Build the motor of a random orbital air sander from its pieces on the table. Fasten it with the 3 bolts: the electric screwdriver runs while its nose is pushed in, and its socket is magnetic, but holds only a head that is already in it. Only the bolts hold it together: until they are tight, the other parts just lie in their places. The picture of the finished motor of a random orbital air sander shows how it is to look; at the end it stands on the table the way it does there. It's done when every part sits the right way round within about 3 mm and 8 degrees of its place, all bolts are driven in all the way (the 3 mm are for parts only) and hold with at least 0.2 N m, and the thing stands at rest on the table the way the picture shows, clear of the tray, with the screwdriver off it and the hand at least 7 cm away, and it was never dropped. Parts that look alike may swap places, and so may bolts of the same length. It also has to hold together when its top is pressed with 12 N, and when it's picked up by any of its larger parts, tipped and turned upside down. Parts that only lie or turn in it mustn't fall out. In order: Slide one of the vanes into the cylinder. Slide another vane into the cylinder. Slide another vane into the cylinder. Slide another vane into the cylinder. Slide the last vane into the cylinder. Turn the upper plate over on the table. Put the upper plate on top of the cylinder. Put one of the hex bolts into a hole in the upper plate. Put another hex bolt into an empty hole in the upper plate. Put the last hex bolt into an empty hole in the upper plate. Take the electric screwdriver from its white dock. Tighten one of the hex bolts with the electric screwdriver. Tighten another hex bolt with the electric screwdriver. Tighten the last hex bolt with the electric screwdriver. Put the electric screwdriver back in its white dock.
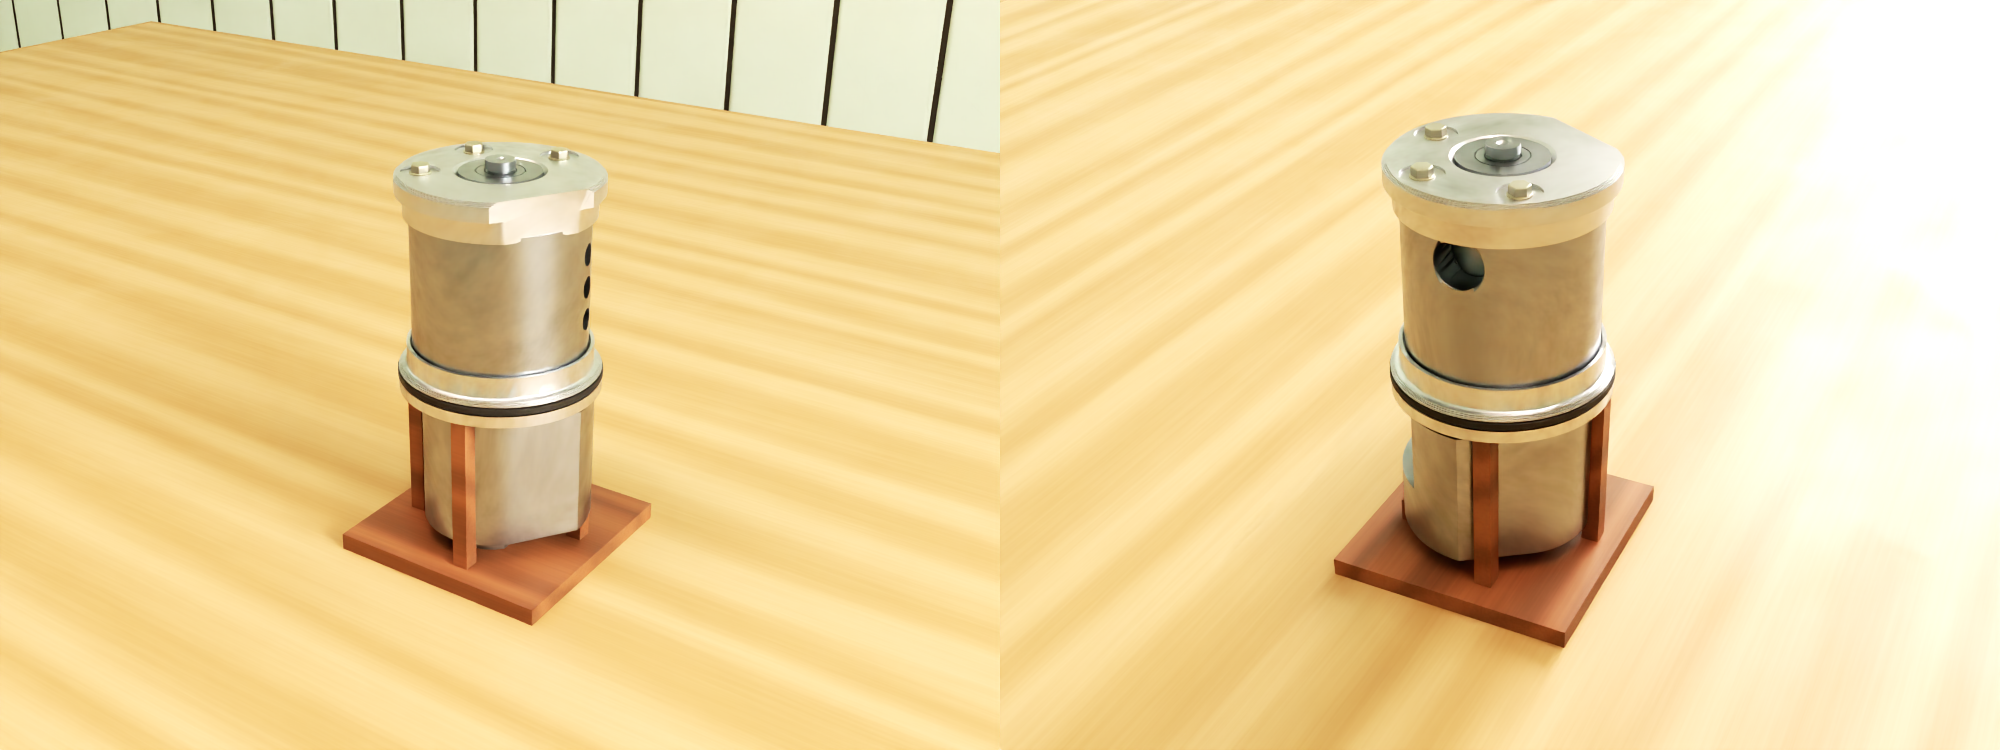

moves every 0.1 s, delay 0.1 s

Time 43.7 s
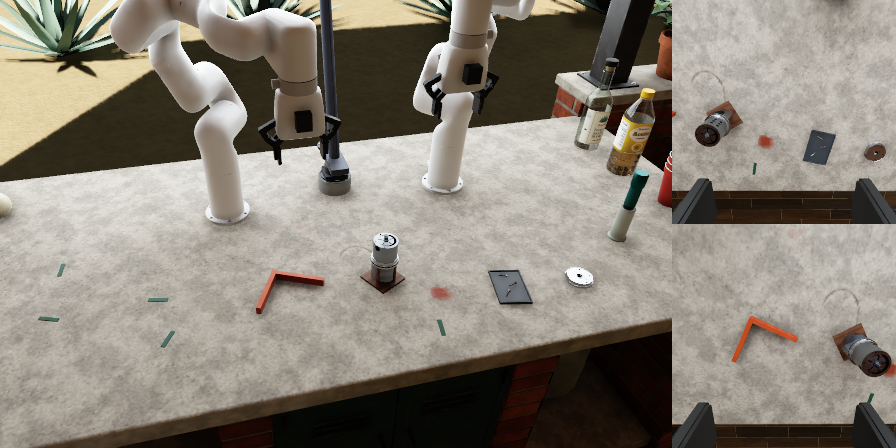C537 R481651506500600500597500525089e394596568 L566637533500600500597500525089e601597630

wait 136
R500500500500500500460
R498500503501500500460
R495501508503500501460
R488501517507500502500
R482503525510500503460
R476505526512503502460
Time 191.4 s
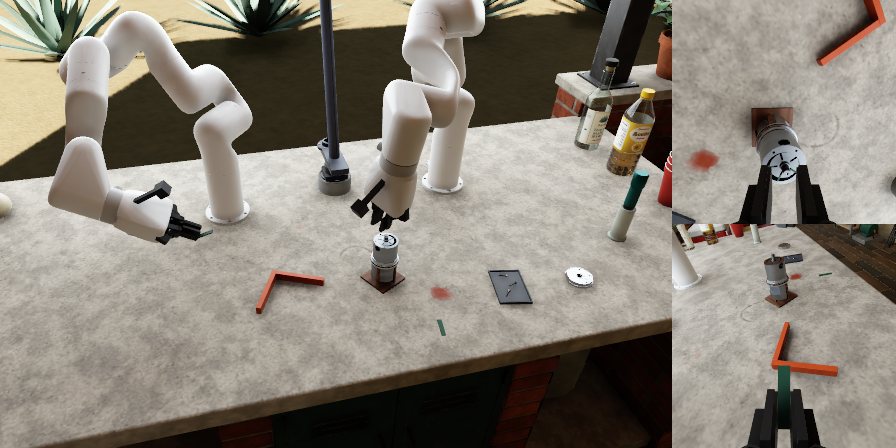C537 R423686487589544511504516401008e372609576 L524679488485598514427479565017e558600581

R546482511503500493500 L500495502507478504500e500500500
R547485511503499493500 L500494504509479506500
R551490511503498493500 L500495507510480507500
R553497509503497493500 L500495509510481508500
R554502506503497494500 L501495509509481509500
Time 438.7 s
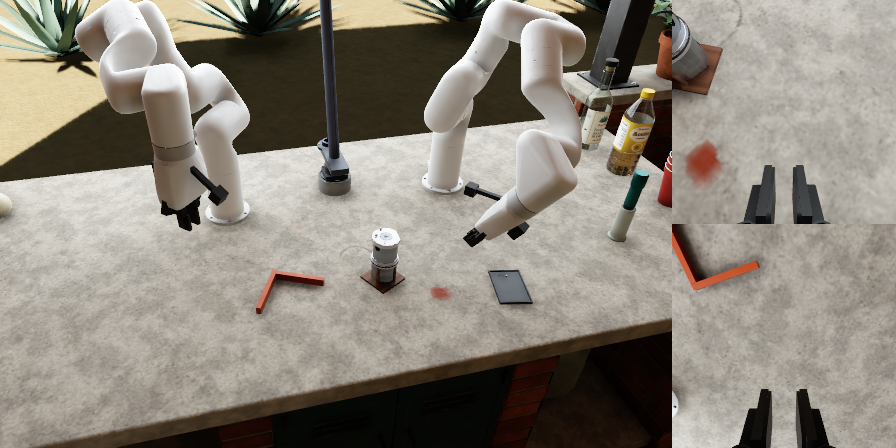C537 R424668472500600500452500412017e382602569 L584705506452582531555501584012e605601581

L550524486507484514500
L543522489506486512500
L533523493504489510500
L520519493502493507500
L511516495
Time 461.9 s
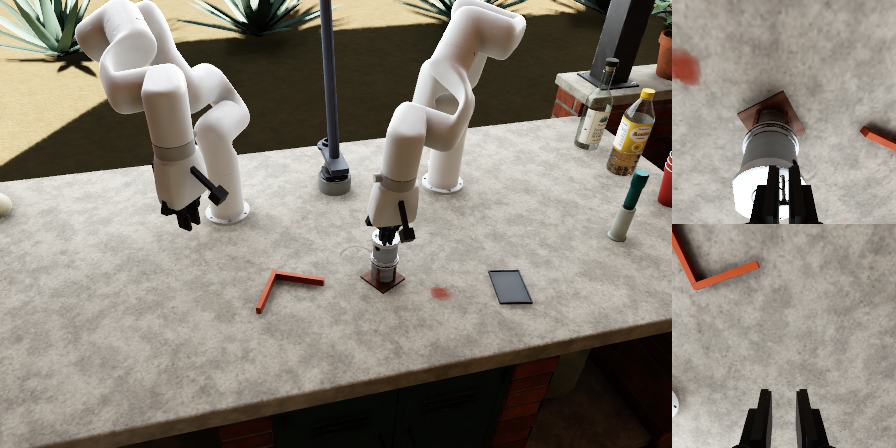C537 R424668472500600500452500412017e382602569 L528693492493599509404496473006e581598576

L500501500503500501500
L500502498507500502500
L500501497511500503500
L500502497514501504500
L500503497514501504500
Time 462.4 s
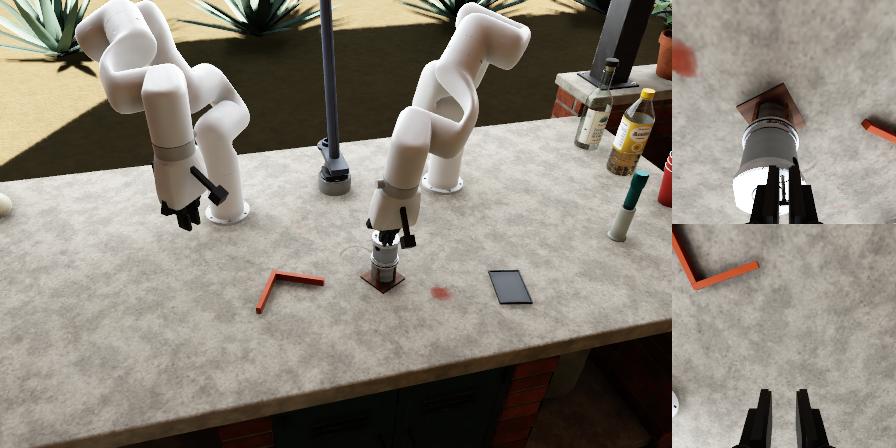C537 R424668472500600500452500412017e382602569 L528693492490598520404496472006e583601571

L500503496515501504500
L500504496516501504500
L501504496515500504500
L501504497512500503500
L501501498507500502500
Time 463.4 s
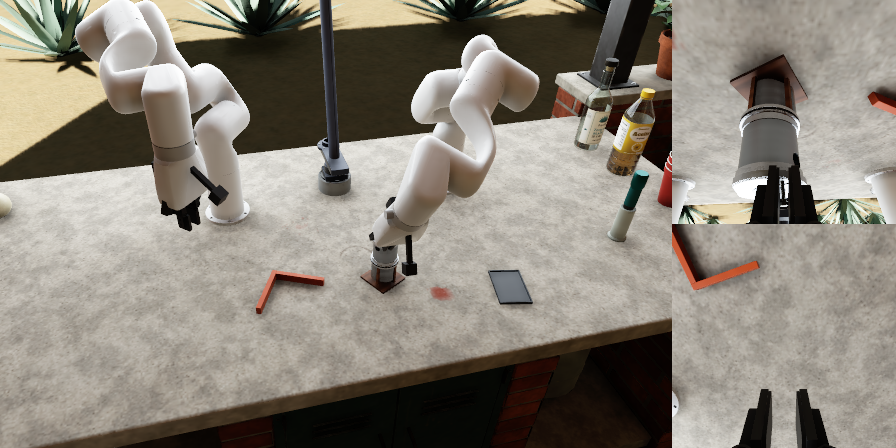C537 R424668472500600500452500412017e382602569 L529695490483586549404496473006e585617552

L500500500500500500515
L500500500500500500506
hold
L500500500
hold
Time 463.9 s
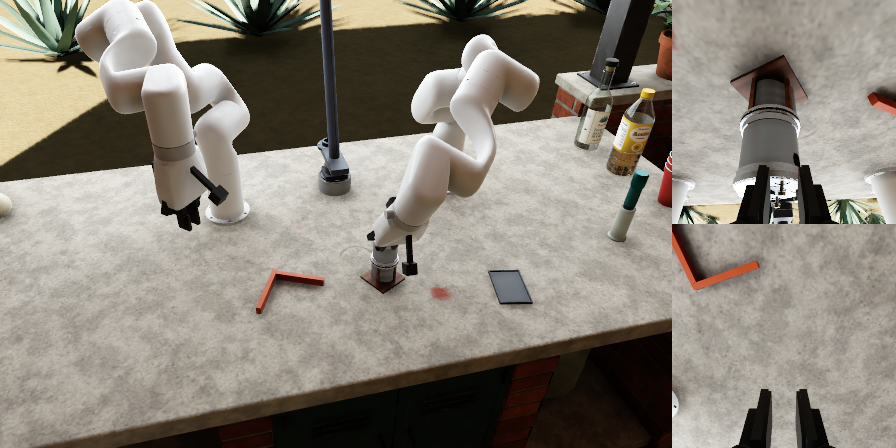C537 R424668472500600500452500412017e382602569 L529695490483586548404496472015e585617552

hold
hold
L500498500
L500496500
L500493500499500500500
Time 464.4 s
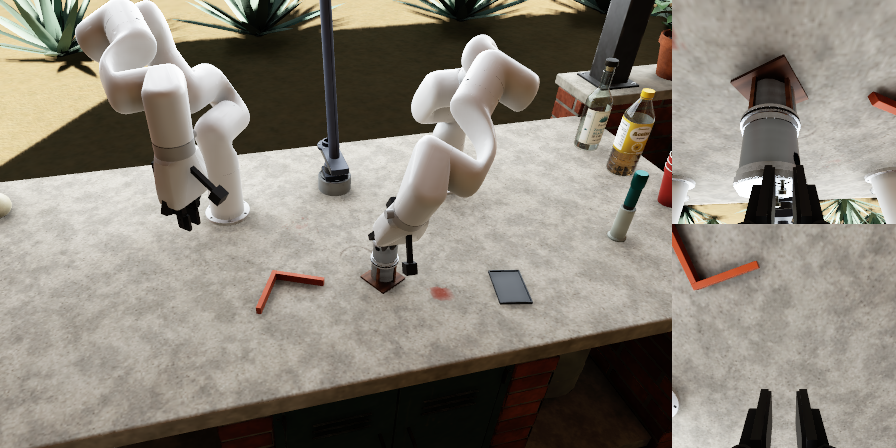C537 R424668472500600500452500412017e382602569 L529695490483586549404496473012e585617552

L500490502498500499500
L501487505495500497500
L502485507492500496500
L502484507489500495500
L504486508488500495500
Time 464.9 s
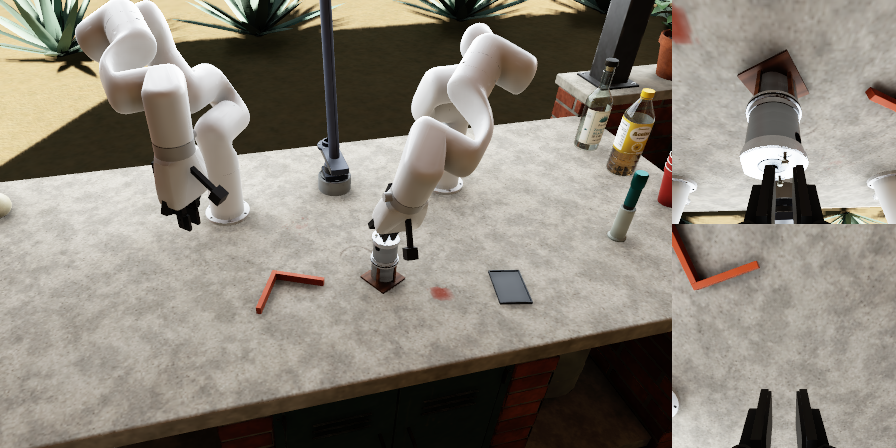C537 R424668472500600500452500412017e382602569 L529689492486590541404498473012e584611558

L503489506490500496500
L502494505494500497500
L501498502497500498500
hold
L500500500
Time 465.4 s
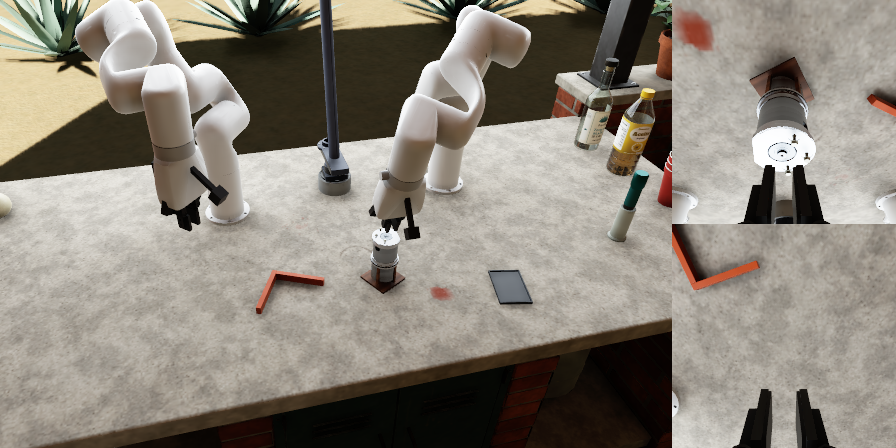C537 R424668472500600500452500412017e382602569 L530685494492595529404500473012e583602569

hold
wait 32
L501500500500499500540
L505499501500498500500
L511498503500497500500
L521497506499494500500
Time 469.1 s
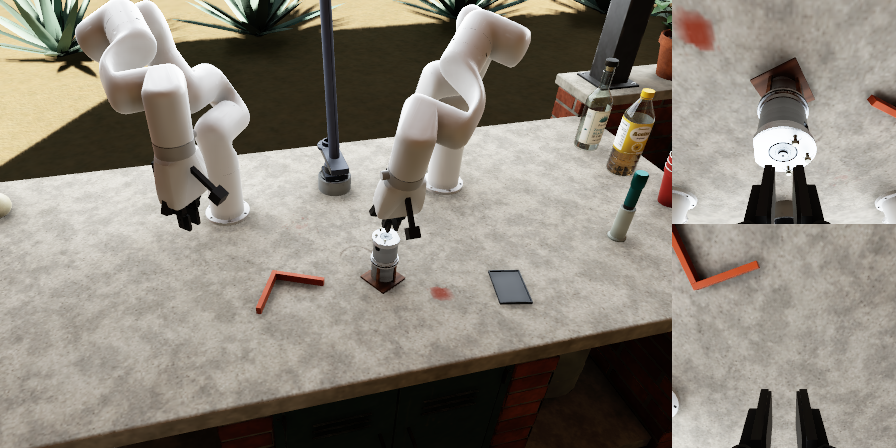C537 R424668472500600500452500412017e382602569 L531685495492595529404500472015e583602569

L529497509498492500500
L539496511498489499500
L545496514498487499500
L551496516497485499500
L551495517498486499500
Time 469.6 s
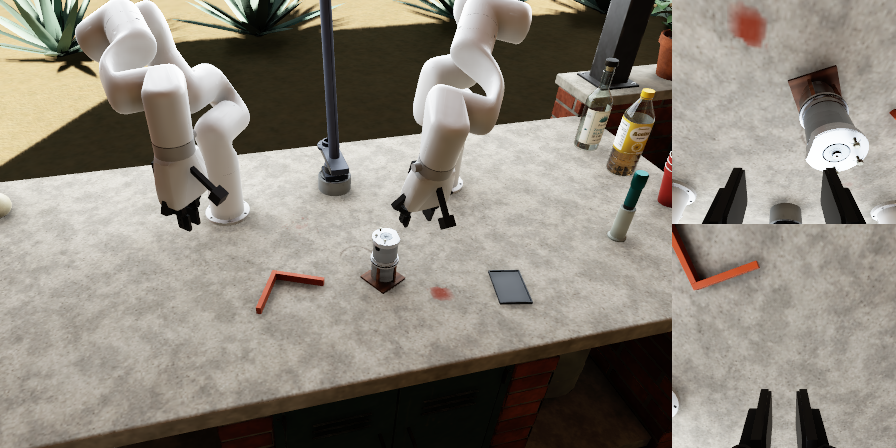C537 R424668472500600500452500412017e382602569 L547683500488596524410500456052e583595584

L553492518498486498500
L554490518498485498500
L551492517498486498500
L553494515498486498500
L553495513498486498500
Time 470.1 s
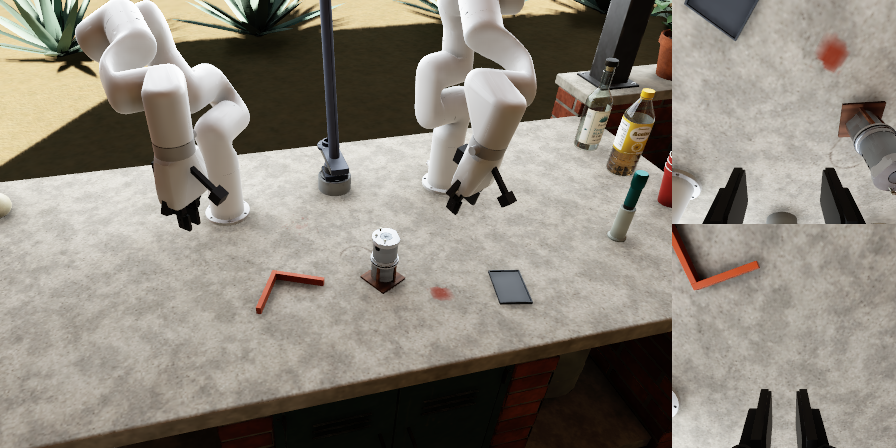C537 R424668472500600500452500412017e382602569 L574679509486598516424500435052e577591602

L552493512498486498500
L553493513499485498500
L550494514499486498500e494500506
L552494515499486497500
L552495516499486497500
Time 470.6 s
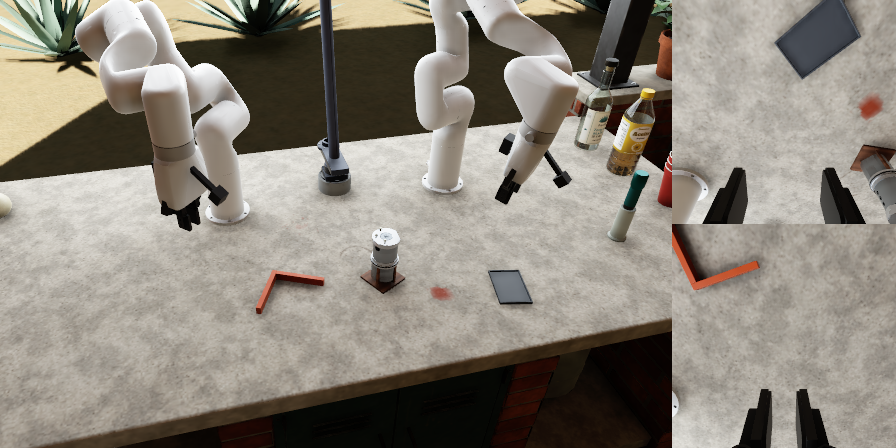C537 R424668472500600500452500412017e382602569 L601676516485598509444499417052e574591608

L551495516499486497500
L552493517499486497500
L552493517499486497500
L551495517499486497500
L551495517499485497500
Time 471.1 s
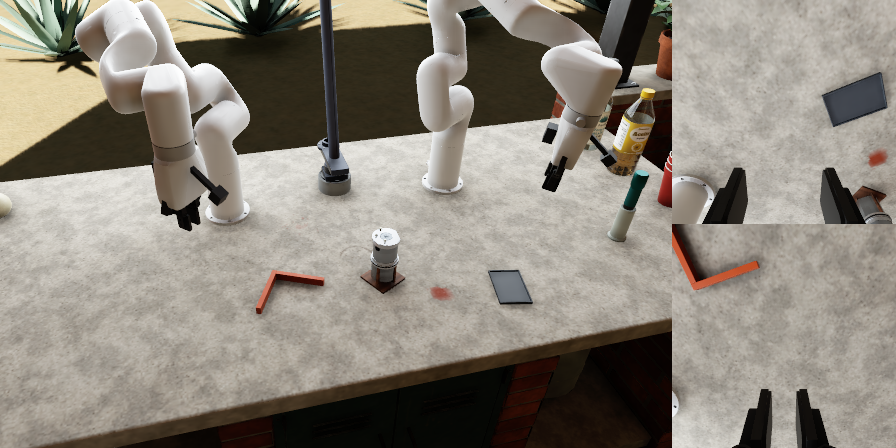C537 R424668472500600500452500412017e382602569 L628673525488599504466500406052e575591608

L551494516499486497500
L552494515500486497500
L552495515500486497500
L551494514500486496500
L552494515500485496500
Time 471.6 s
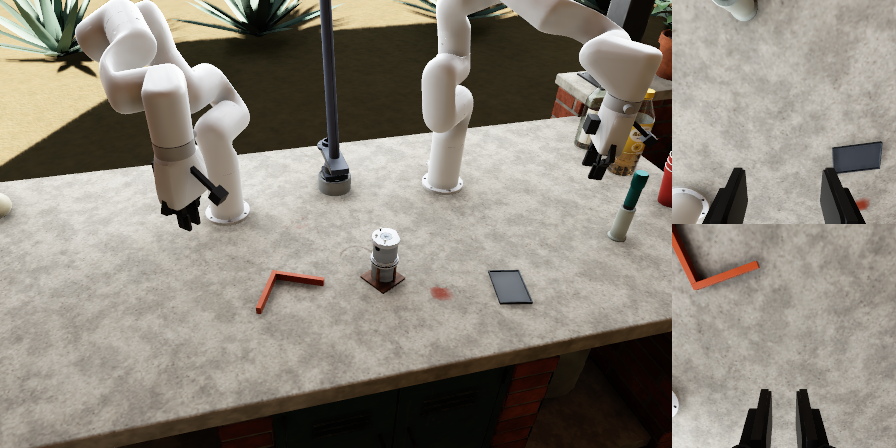C537 R424668472500600500452500412017e382602569 L655670533492600501491500400052e582591605

L551493514500486497500
L552494513500486497500
L547497512500487497500
L544500513501487497500
L535504511501490498500
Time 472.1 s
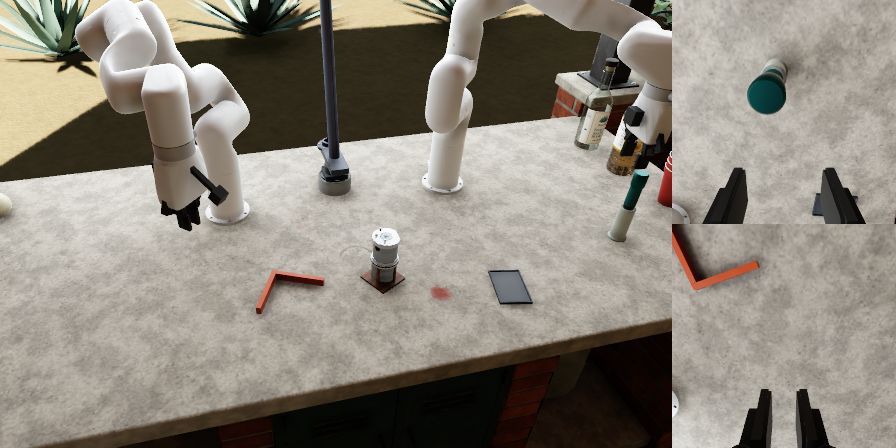C537 R424668472500600500452500412017e382602569 L681667541498600499516500401052e594593600

L524506505500494498500
L514508503500496499500
L506507503
L501504500
hold
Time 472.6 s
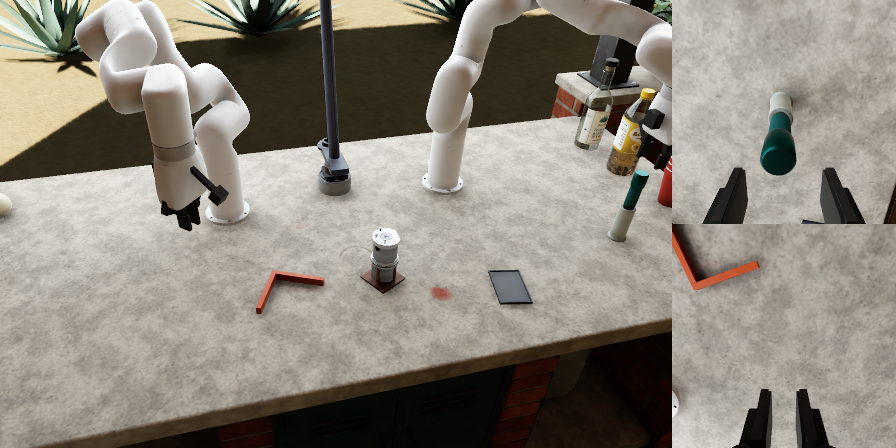C537 R424668472500600500452500412017e382602569 L693670544500600500528500404052e601595597

hold
hold
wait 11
L500501500
L498506501
L497512502
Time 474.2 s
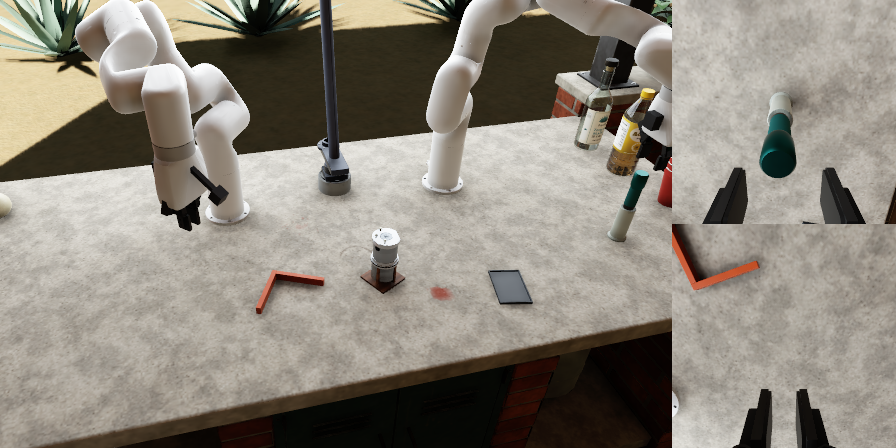C537 R424668472500600500452500412017e382602569 L693671544500600500528500404052e601595597

L496518502
L497522501
L497524501
L499522501500500499500
L500518500
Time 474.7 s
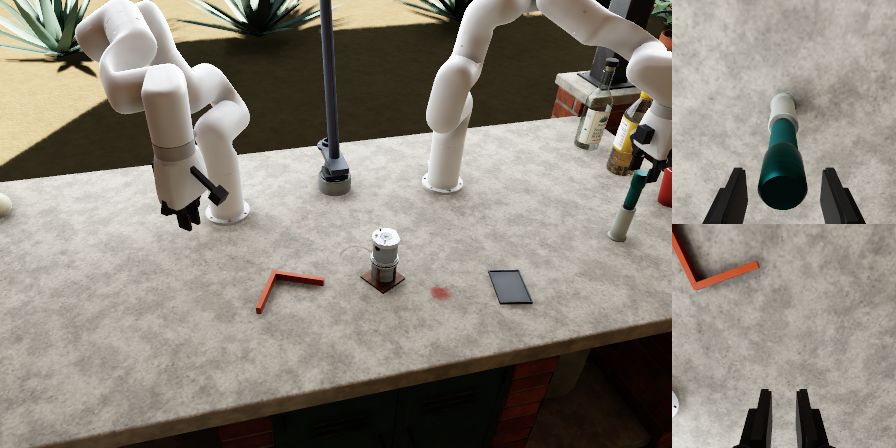C537 R424668472500600500452500412017e382602569 L691681545500600500528500404052e601595597

L500514499
L500507500
hold
hold
L500500500500500500460
L500500500500500500460
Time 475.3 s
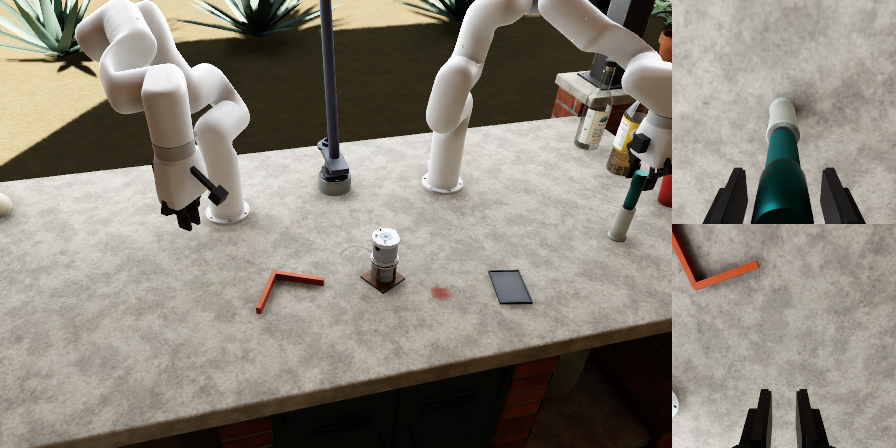C537 R424668472500600500452500412017e382602569 L691686545501600500528500404052e602595597

L500500500500500500460
hold
L500499500500500500460
L500500500500500500466
hold
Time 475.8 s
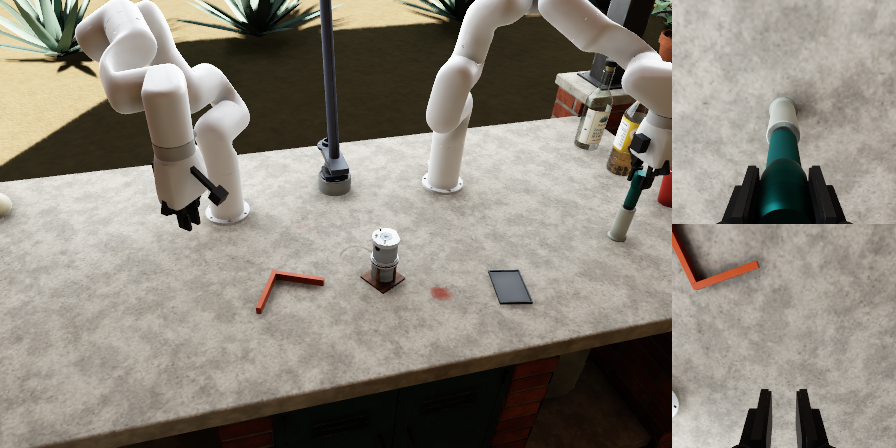C537 R424668472500600500452500412017e382602569 L691686545501600500528500404034e602595597

hold
L500499500
L500496500
L500492500
L501482499
L501472499
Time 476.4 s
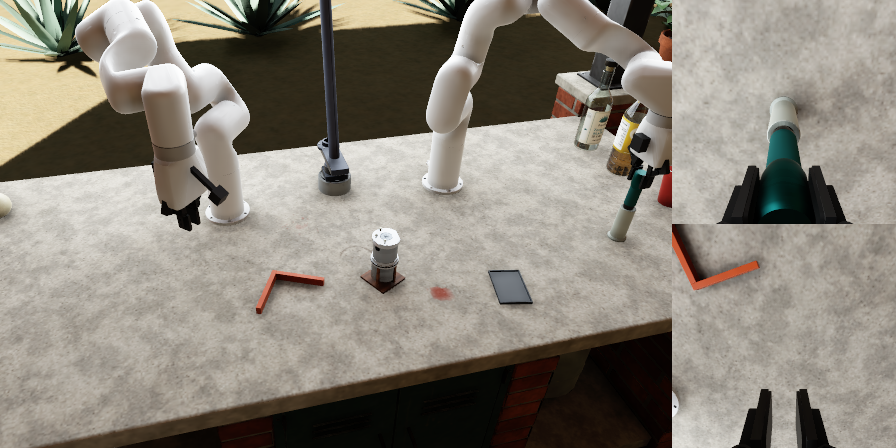C537 R424668472500600500452500412017e382602569 L691685545501600500528500404034e602595597

L501465499
L501463500
L500463500
L499462501
L498468500
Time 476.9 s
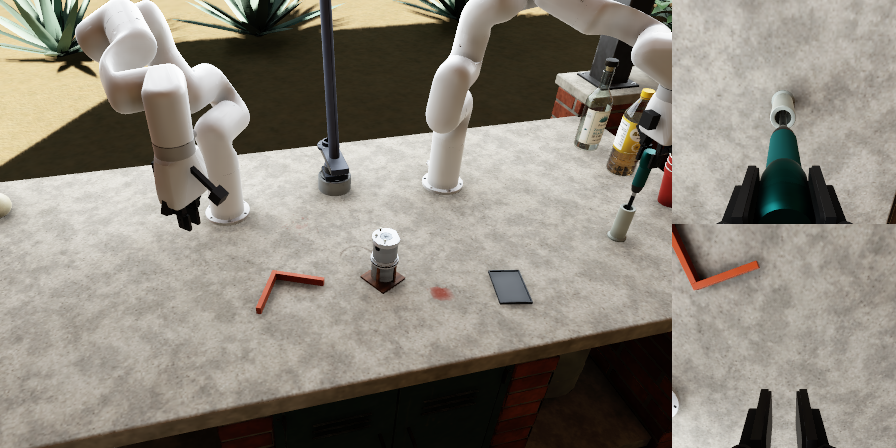C537 R424668472500600500452500412017e382602569 L691669545501600500528500404034e599594598

L499476500
L500487500
hold
hold
hold
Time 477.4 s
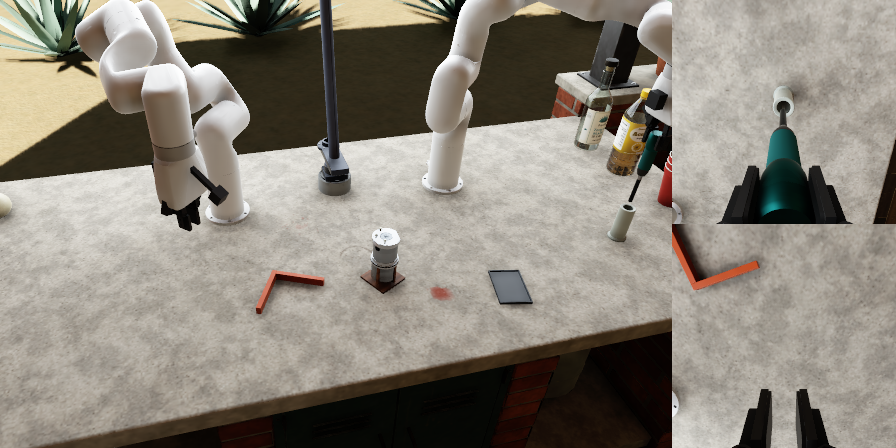C537 R424668472500600500452500412017e382602569 L691658545501600500528500404034e598594599

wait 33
L499497499
L496495498
L488492495500501500500
L477489492500503500500
L466490488500504500500
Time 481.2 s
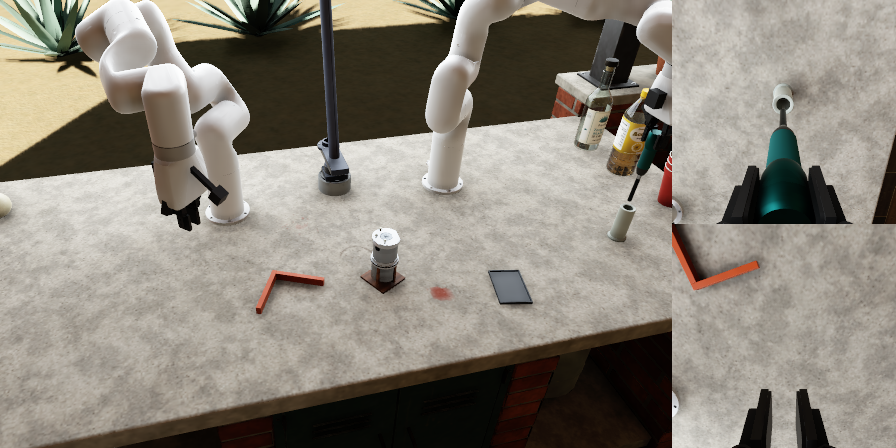C537 R424668472500600500452500412017e382602569 L689657544501600500527500404034e597593599

L456493486500504500500
L449496485500504500500
L448496486500505500500
L448494485500505500500e470499512
L449494483500505501500
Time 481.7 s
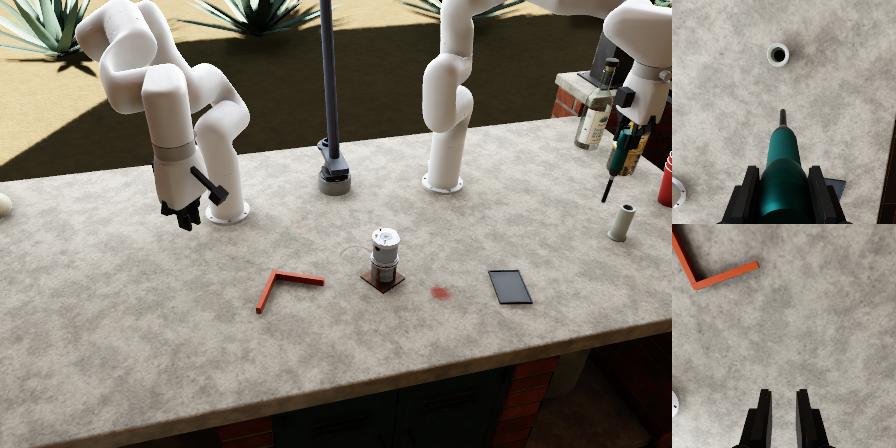C537 R424668472500600500452500412017e382602569 L666654537501600500520500402034e583591605

L450494482500505500500
L451494483500505500500
L448494484500505500500
L447495486500504501500
L446495486500505500500
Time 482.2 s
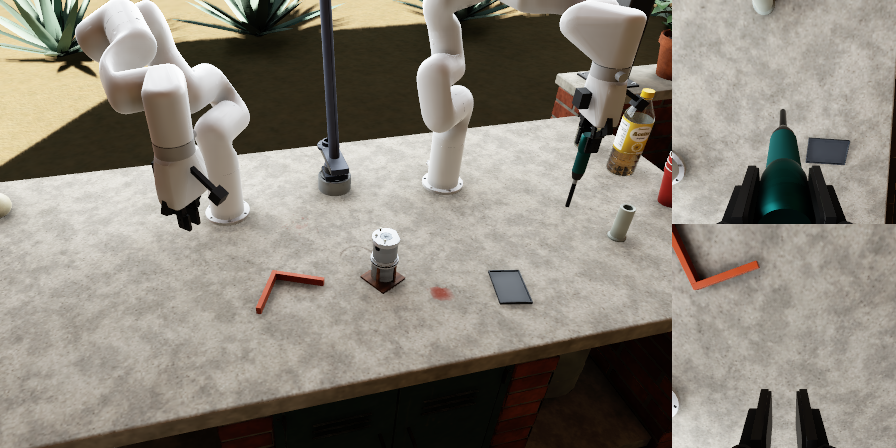C537 R424668472500600500452500412017e382602569 L637651528501600500511500401034e569592612

L446496486500505500500
L445495485500505500500
L447495484500505500500
L446494481500505500500e492502503
L449494481500505500500
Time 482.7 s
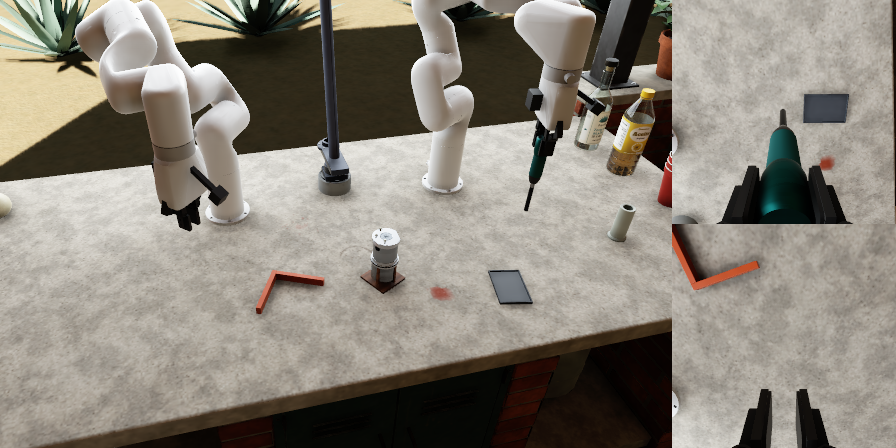C537 R424668472500600500452500412017e382602569 L612649521501600500502500400034e564593616

L450495483500505501500
L449497485500505501500
L449496485499505500500
L449495485499505500500
L447494484500505500500
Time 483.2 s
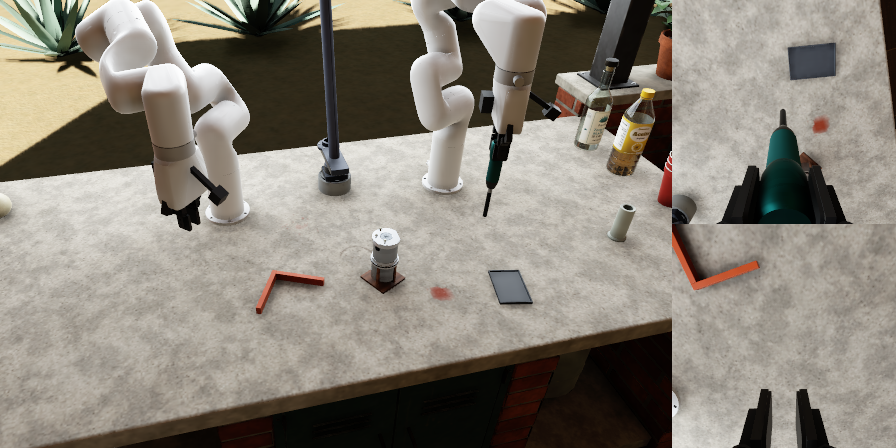C537 R424668472500600500452500412017e382602569 L585647512501600499494499400034e563593616

L449496486500504500500
L450497485500505500500
L448496484499505500500
L447496483500505500500
L447494484500505501500
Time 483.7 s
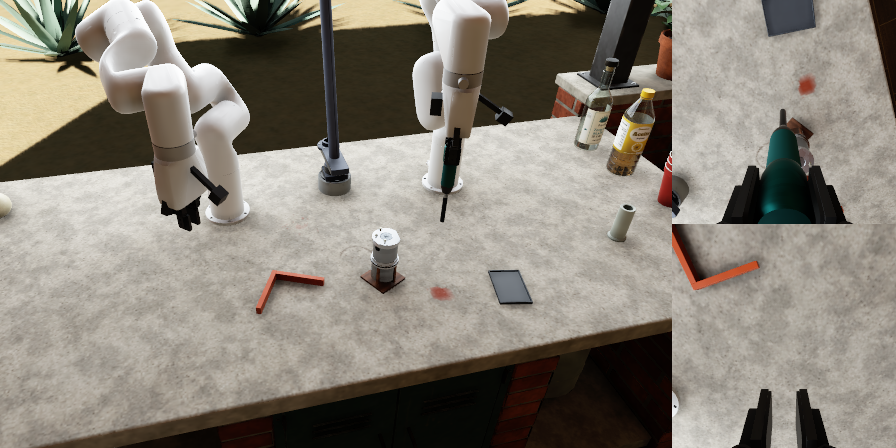C537 R424668472500600500452500412017e382602569 L558645503502600499485499401034e567592610

L450495485500505501500
L451498486499504501500
L458503489499504500500
L470505491
L481506493
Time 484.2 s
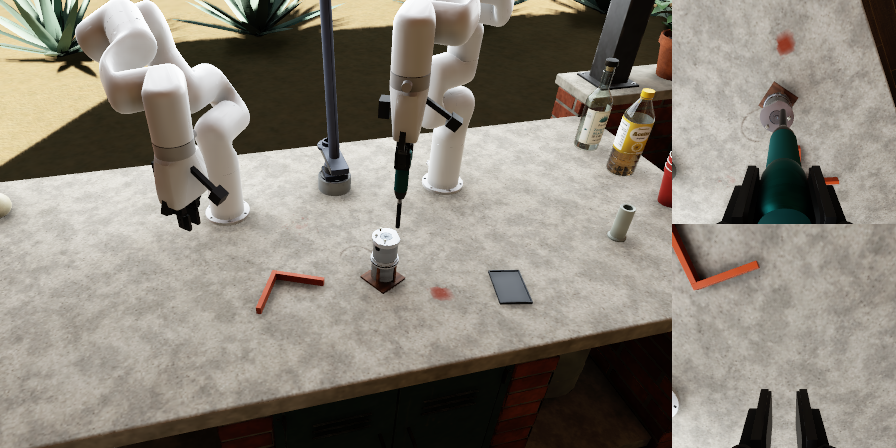C537 R424668472500600500452500412017e382602569 L533644496501600498477499403034e577593592

L492506496500501501500
L498504498
L500502500
hold
hold
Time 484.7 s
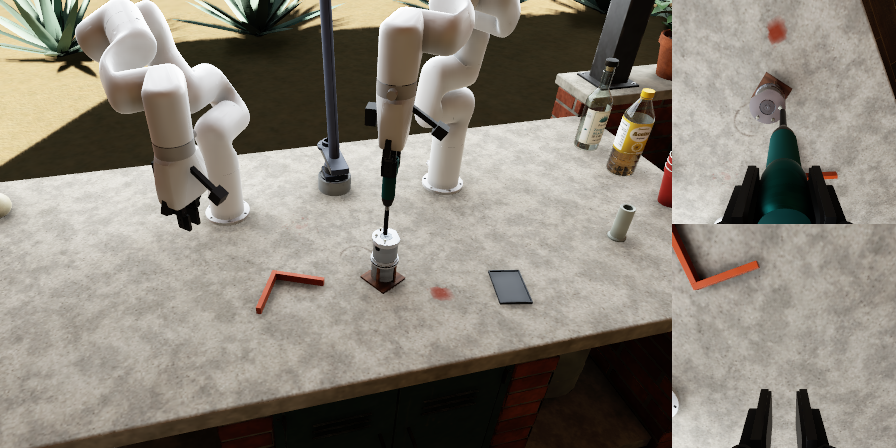C537 R424668472500600500452500412017e382602569 L527647494500600498476499403034e579594587

hold
hold
L500499500500500499500
hold
hold
hold
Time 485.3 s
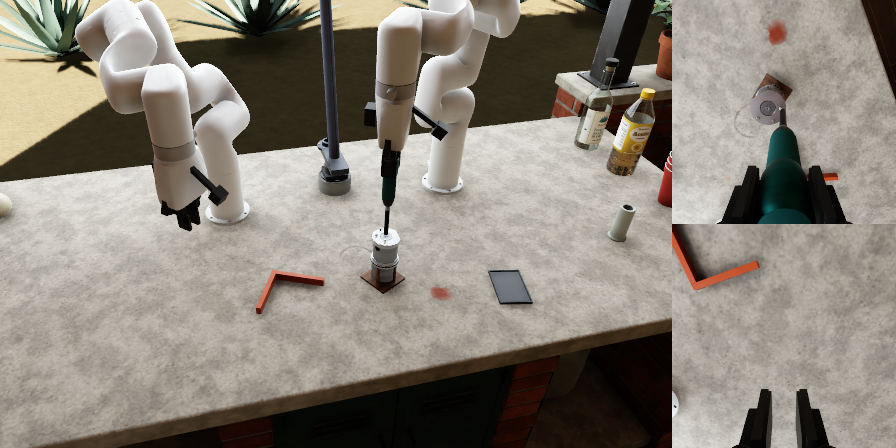C537 R424668472500600500452500412017e382602569 L528647494501600498476499403034e579594587

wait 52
L500502501
L501505502
L500507502
L499505501
hold
L500500500
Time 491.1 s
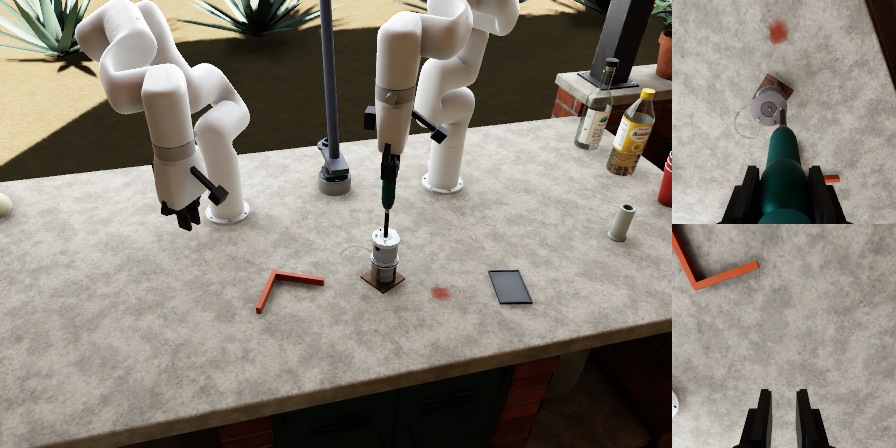C537 R424668472500600500452500412017e382602569 L527650495501600499476499403034e579594588

hold
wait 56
L500501500
L500503500
L500505500
L500505500
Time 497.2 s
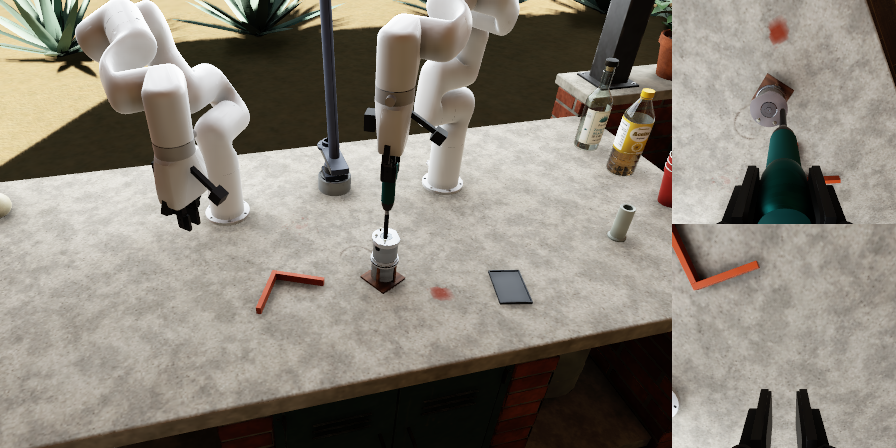C537 R424668472500600500452500412017e382602569 L527651495501600498476499403034e579594588

L501505500
L501505500
L501506500
hold
L500505501
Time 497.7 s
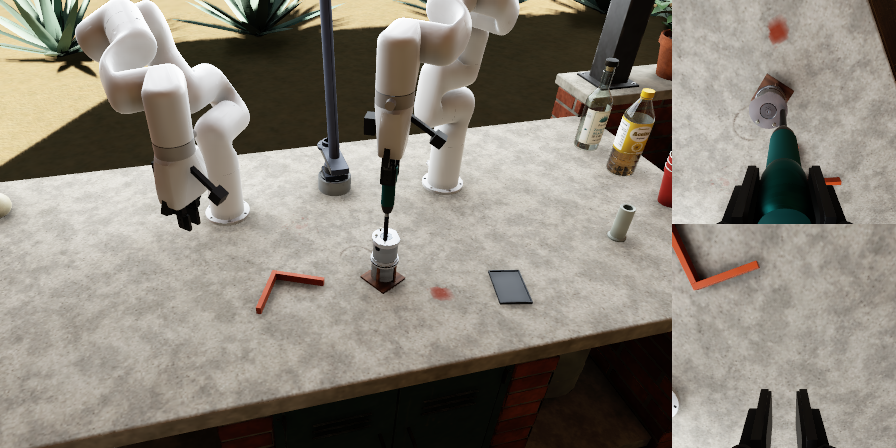C537 R424668472500600500452500412017e382602569 L527653494501600498476499403034e579594588

hold
hold
L501505500
hold
hold
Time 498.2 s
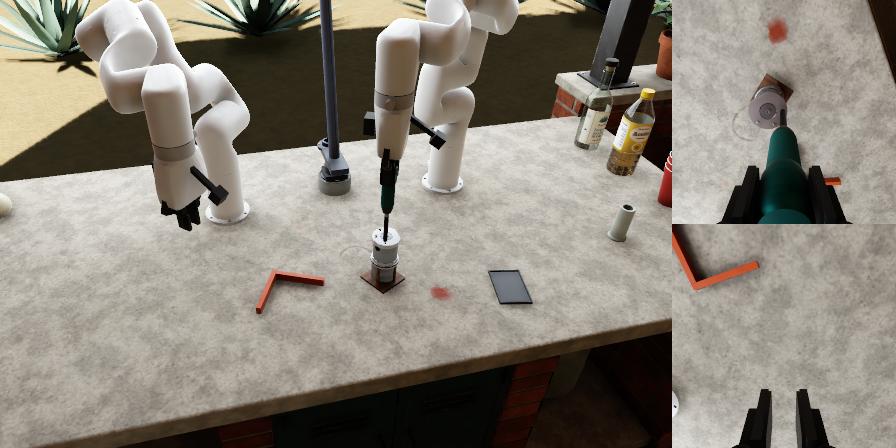C537 R424668472500600500452500412017e382602569 L527653494501600498476498403034e579593589

hold
L501505500
hold
L501505500
hold
